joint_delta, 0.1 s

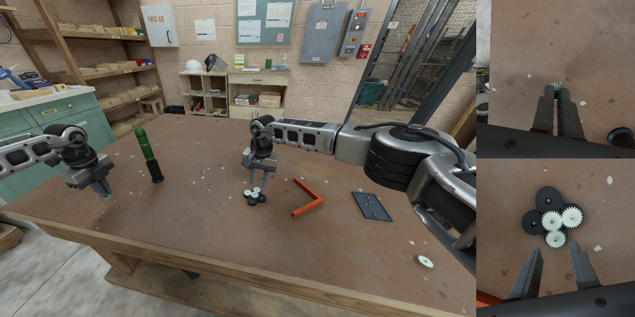R joints 91 5 -103 54 -83 80 -115, 553 -34 54, 0 -1 -100, 28 96 -1, 33. L joints 77 69 -81 76 -94 85 -90, 462 475 52, 0 0 -100, 99 -13 0, 6. Torso joints 317. Base. Camera 128 7 448, 82 6 -57, 8 -100 0

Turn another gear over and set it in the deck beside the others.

R499529511539508483532500 L496502507515522499496494 B500500500
